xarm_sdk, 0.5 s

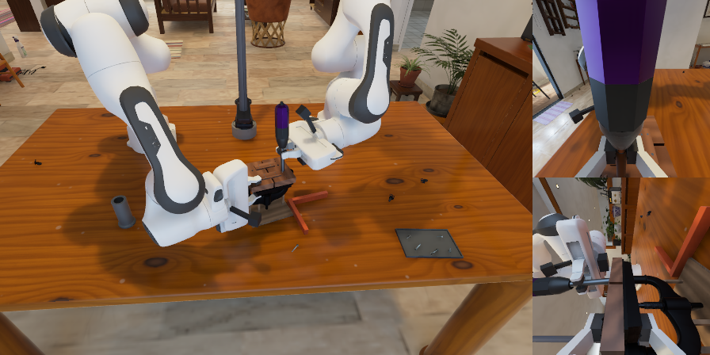R 497 27 133, -52 86 0, 0 0 -100, 34. L 448 101 209, 33 -94 -12, -94 -32 -10, 10. Camera 1118 3 669, -78 6 -63, 7 100 1
right.set_servo_cartesian([497.5, 27.3, 132.9, -90.3, 0.0, 31.0])
right.set_gripper_position(359)
left.set_servo_cartesian([447.7, 100.6, 208.8, -141.3, -81.2, -109.8])
left.set_gripper_position(109)

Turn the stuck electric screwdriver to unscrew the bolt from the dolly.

right.set_servo_cartesian([496.5, 28.5, 132.9, -90.3, 0.0, 31.0])
right.set_gripper_position(0)
left.set_servo_cartesian([446.8, 100.8, 207.6, -143.1, -81.6, -102.1])
left.set_gripper_position(4)
